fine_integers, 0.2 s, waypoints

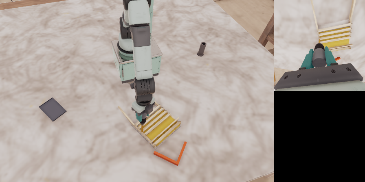R 435 -104 197, -1 0 -100, -41 91 0, 36. Camera 901 -280 1010, -59 19 -78, 30 95 0
43459,-10410,19727,6609,-30640,14,3590

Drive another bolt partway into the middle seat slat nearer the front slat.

43436,-10407,19801,6590,-30638,-11,20
